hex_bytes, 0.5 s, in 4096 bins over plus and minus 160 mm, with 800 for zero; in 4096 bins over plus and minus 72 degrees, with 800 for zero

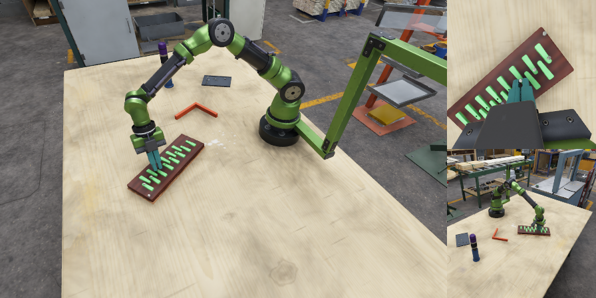R -218 623 526, 14 96 -25, -87 0 -49, 6. Camera 1430, 1 72 70, 100 -1 0

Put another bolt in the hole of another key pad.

801803809800800800C6B
